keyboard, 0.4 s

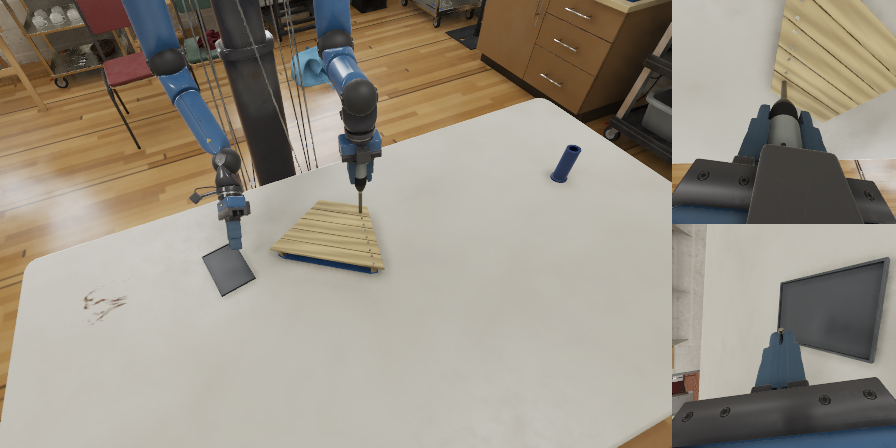R -307 771 590, 9 59 -80, -58 69 44, 2. L 25 654 708, 0 100 0, -99 0 -17, 33. Base. Camera 832, -4 76 64, 100 6 0

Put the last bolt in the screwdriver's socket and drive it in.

R> d9 r6 w15 k13 q11 j18 x2 L> f2 x33
